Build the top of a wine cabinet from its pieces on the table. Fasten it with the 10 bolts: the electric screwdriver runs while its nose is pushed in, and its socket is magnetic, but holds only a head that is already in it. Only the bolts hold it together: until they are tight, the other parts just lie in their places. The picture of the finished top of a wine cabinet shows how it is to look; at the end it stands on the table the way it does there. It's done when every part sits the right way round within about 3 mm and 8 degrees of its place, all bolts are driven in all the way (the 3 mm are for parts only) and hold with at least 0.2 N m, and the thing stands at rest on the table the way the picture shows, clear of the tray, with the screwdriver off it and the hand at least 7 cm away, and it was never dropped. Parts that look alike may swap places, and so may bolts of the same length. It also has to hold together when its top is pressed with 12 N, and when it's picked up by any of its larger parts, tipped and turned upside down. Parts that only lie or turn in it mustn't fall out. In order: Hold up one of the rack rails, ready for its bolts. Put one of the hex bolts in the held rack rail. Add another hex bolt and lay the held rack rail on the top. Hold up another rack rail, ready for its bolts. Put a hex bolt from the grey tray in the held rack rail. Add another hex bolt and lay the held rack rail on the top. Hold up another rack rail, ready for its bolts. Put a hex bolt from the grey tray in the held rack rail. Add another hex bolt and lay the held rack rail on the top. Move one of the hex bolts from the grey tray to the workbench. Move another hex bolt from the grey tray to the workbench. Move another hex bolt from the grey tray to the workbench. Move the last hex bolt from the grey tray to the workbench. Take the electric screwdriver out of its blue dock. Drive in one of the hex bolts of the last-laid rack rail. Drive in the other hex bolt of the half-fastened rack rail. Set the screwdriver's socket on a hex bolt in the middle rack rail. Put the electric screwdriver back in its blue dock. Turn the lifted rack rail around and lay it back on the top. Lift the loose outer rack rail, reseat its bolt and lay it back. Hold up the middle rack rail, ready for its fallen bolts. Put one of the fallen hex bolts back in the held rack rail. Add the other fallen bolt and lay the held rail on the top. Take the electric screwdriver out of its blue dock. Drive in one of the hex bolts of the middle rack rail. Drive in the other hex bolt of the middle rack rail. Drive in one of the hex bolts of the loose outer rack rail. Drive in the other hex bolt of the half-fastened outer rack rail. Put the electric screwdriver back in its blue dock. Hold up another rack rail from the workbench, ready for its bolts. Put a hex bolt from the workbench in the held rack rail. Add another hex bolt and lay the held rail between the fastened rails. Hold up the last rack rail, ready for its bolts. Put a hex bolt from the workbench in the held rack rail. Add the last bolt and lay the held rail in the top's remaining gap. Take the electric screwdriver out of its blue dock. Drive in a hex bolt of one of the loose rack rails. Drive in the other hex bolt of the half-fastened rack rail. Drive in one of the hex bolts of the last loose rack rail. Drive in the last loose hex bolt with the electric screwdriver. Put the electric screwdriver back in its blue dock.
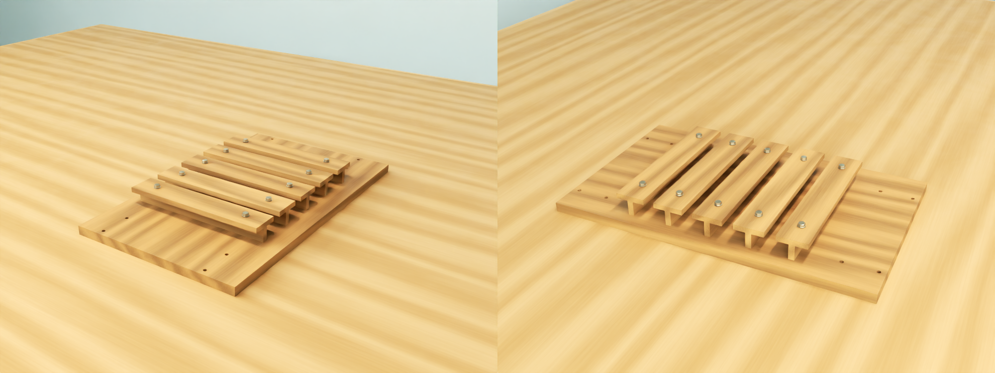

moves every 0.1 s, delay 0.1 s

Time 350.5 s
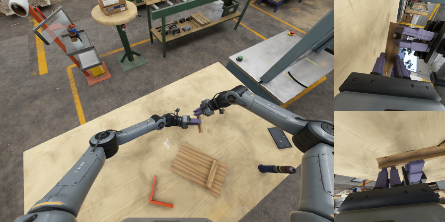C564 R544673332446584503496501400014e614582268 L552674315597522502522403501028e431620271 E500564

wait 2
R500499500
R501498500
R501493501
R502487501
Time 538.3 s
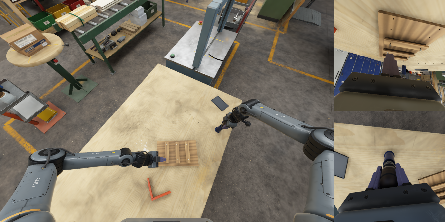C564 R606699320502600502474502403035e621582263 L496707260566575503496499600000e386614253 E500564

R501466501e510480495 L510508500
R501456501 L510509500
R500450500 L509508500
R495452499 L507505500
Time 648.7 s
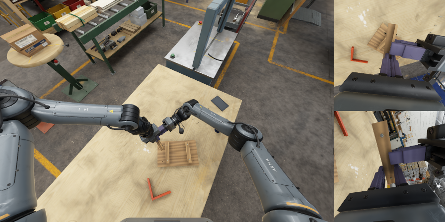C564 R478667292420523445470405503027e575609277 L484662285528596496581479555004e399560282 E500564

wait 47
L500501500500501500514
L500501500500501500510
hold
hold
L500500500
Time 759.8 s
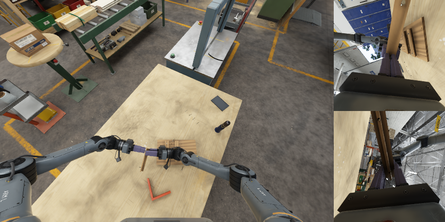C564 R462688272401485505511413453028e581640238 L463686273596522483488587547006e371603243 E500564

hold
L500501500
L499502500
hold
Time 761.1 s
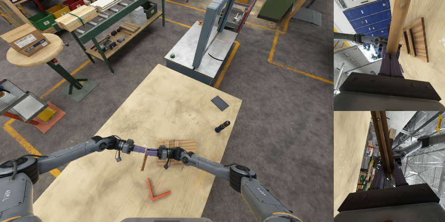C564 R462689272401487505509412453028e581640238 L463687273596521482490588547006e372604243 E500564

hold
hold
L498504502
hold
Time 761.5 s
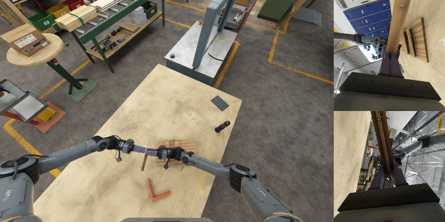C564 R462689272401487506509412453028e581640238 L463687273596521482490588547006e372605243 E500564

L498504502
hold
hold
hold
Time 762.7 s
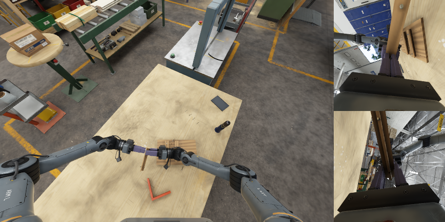C564 R462689272401487506509412453028e581640238 L463687273596521482490588547006e372605243 E500564

hold
hold
hold
hold
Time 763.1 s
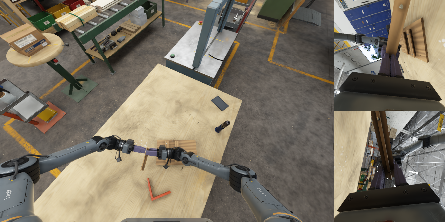C564 R462689272401487506509412453028e581640238 L463687273596521482490588547006e372605243 E500564

hold
hold
hold
hold
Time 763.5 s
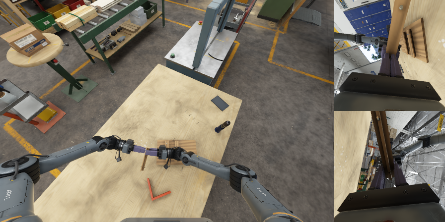C564 R462689272401487506509412453028e581640238 L463687273596521482490588547006e372605243 E500564

hold
hold
hold
hold
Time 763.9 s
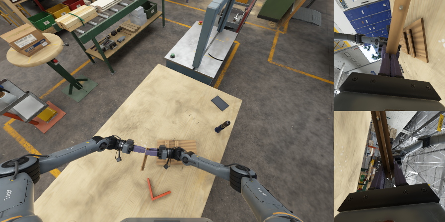C564 R462689272401487506509412453028e581640238 L463687273596521482490588547006e372605243 E500564

hold
hold
hold
hold
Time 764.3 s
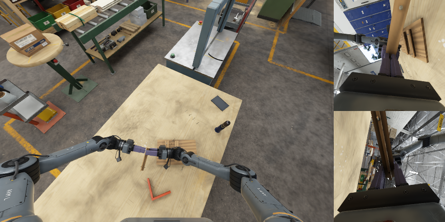C564 R462689272401487506509412453028e581640238 L463687273596521482490588547006e372605243 E500564

hold
hold
hold
hold
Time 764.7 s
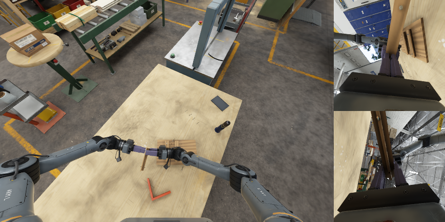C564 R462689272401487506509412453028e581640238 L463687273596521482490588547006e372605243 E500564

hold
hold
hold
hold
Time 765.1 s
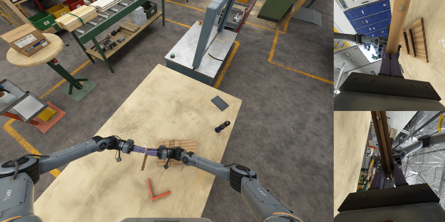C564 R462689272401487506508412453028e581640238 L463687273596521482490588547006e372605243 E500564

hold
hold
hold
hold
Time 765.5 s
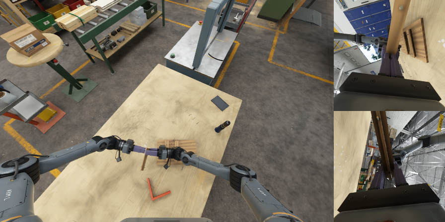C564 R462689272401487506509412453028e581640238 L463687273596521482490588547006e372605243 E500564

hold
hold
hold
hold
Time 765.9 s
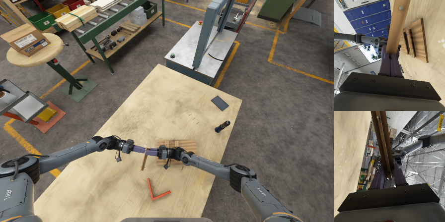C564 R462689272401487506509412453028e581640238 L463687273596521482490588547006e372605243 E500564

hold
hold
hold
hold
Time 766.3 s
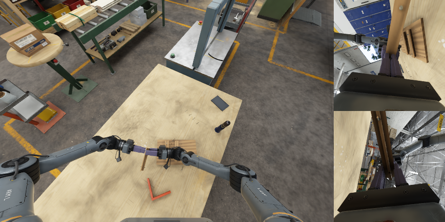C564 R462689272401487506509412453028e581640238 L463687273596521482490588547006e372605243 E500564

hold
hold
hold
hold
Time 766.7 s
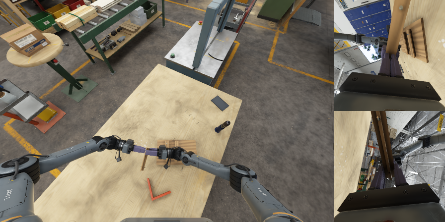C564 R462689272401487506509412453028e581640238 L463687273596521482490588547006e372605243 E500564

hold
hold
hold
hold
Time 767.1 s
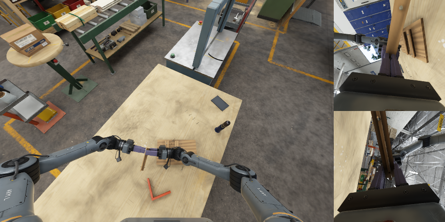C564 R462689272401487506509412453028e581640238 L463687273596521482490588547006e372605243 E500564

hold
hold
hold
hold
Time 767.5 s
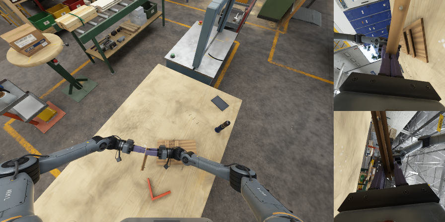C564 R462689272401487506509412453028e581640238 L463687273596521482490588547006e372605243 E500564

hold
hold
hold
hold
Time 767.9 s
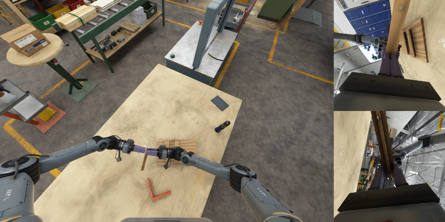C564 R462689272401487506509412453028e581640238 L463687273596521482490588547006e372605243 E500564

hold
hold
hold
hold
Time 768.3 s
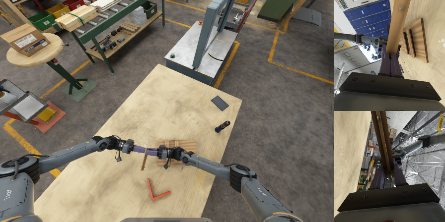C564 R462689272401487506509412453028e581640238 L463687273596521482490588547006e372605243 E500564

hold
hold
hold
hold
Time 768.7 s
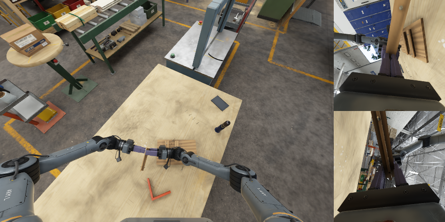C564 R462689272401487506509412453028e581640238 L463687273596521482490588547006e372605243 E500564

hold
hold
hold
hold
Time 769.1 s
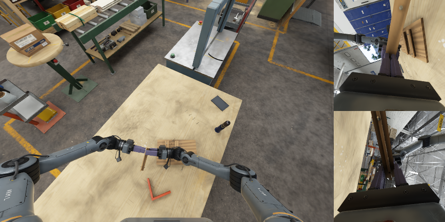C564 R462689272401487506509412453028e581640238 L463687273596521482490588547006e372605243 E500564

hold
hold
hold
hold
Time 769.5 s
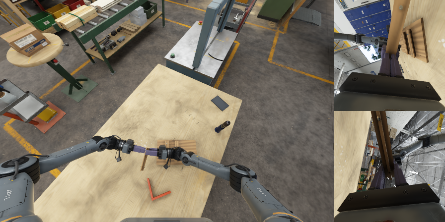C564 R462689272401487506509412453028e581640238 L463687273596521482490588547006e372605243 E500564

hold
hold
hold
hold
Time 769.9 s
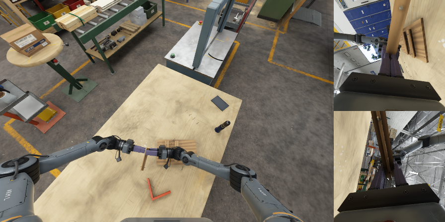C564 R462689272401487506509412453028e581640238 L463687273596521482490588547006e372605243 E500564

hold
hold
hold
hold
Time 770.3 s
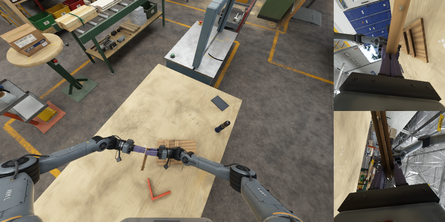C564 R462689272401487506509412453028e581640238 L463687273596521482490588547006e372605243 E500564

hold
hold
hold
hold
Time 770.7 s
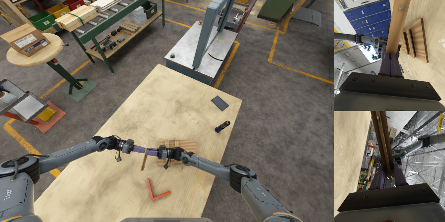C564 R462689272401487506509412453028e581640238 L463687273596521482490588547006e372605243 E500564

hold
hold
hold
hold
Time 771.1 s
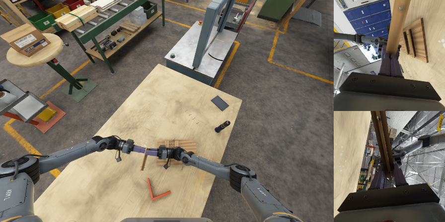C564 R462689272401487506509412453028e581640238 L463687273596521482490588547006e372605243 E500564

hold
hold
hold
hold
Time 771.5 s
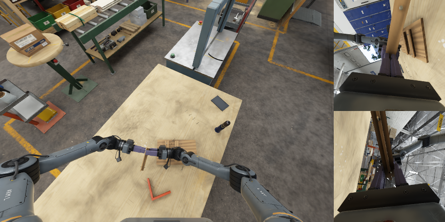C564 R462689272401487506509412453028e581640238 L463687273596521482490588547006e372605243 E500564

hold
hold
hold
hold
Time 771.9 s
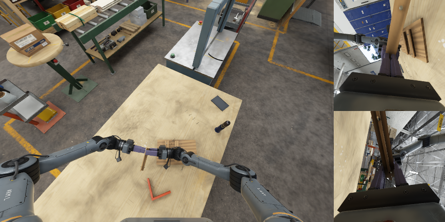C564 R462689272401487506509412453028e581640238 L463687273596521482490588547006e372605243 E500564

hold
hold
hold
hold
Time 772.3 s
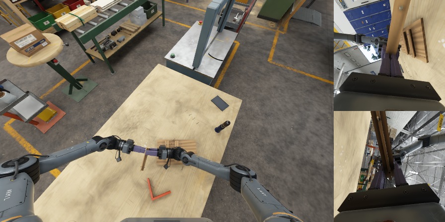C564 R462689272401487506509412453028e581640238 L463687273596521482490588547006e372605243 E500564

hold
hold
hold
hold
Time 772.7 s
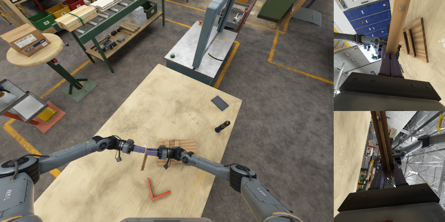C564 R462689272401487506509412453028e581640238 L463687273596521482490588547006e372605243 E500564

hold
hold
hold
hold
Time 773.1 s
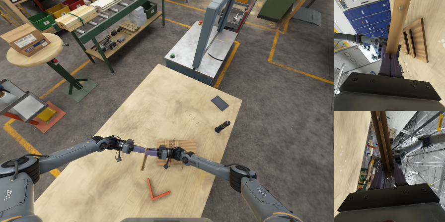C564 R462689272401487506509412453028e581640238 L463687273596521482490588547006e372605243 E500564

hold
hold
hold
hold
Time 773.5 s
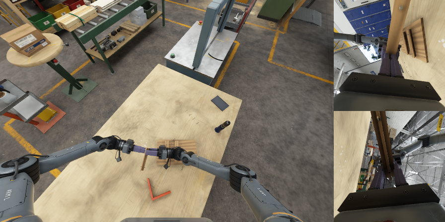C564 R462689272401487506509412453028e581640238 L463687273596521482490588547006e372605243 E500564

hold
hold
hold
hold
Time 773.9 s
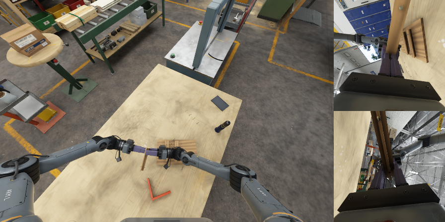C564 R462689272401487506509412453028e581640238 L463687273596521482490588547006e372605243 E500564

hold
hold
hold
hold
